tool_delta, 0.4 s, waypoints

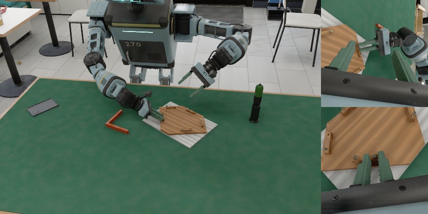R -33 955 1238, 78 63 3, 12 -10 -99, 15. L 89 768 1199, -76 61 -20, -64 -67 38, 69. Base. Camera 1752, -2 59 81, 100 4 0

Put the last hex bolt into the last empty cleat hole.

R504499474500498504500 L500500500 B500500500
